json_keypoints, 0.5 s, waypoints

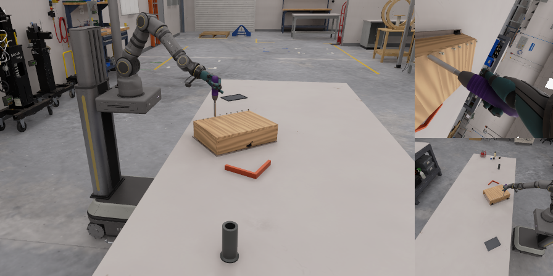R 586 -268 227, 43 -79 -44, 87 49 -4, 0, tips 55 81 66, 18 28 72, 4 22 57. Base. Camera 784 -1667 607, -16 90 -40, 99 17 -1
{"arm": {"points": [535.2, -173.4, 279.5, 577.6, -273.2, 227.1, 595.0, -263.4, 226.2], "thumb": [55.1, 80.7, 65.9], "index": [17.5, 28.5, 72.1], "middle": [4.0, 22.5, 57.4]}, "base": [0.0, 0.0, 0.000]}

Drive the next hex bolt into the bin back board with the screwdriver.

{"arm": {"points": [548.0, -163.6, 296.4, 590.4, -263.3, 243.8, 607.8, -253.4, 242.9], "thumb": [54.4, 79.9, 66.6], "index": [18.1, 27.8, 63.2], "middle": [4.3, 26.5, 49.6]}, "base": [0.0, 0.2, 0.000]}
